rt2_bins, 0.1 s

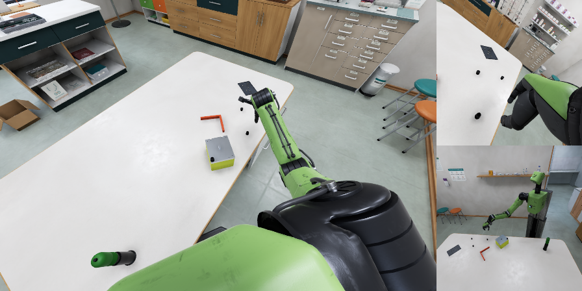R 558 -425 925, 0 0 -100, 60 -80 0, 18, tips 15 24 124, 15 71 125, 6 43 74, -10 40 66. Base. Head -22 56. Camera 116 -27 1505, 52 -21 -83, -38 -93 0

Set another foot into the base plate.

0 129 127 126 128 128 128 207 128 127 128 128 128 128 128 128 128 128 128 128 128 128 128 128 128
